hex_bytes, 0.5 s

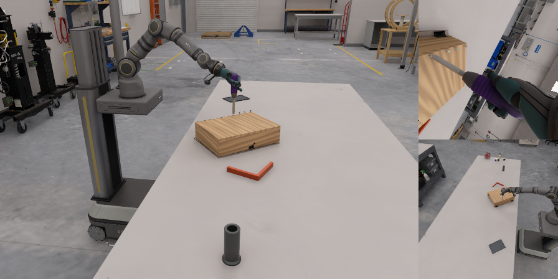R 125 376 1453, 28 44 -85, 94 6 34, 0, tips 55 80 66, 18 28 71, 4 22 57. Base. Camera 607, 0 40 92, 100 1 0

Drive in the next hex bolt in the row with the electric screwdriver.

79496B7937FE7FA808FFF800800800800800800800800800800800800
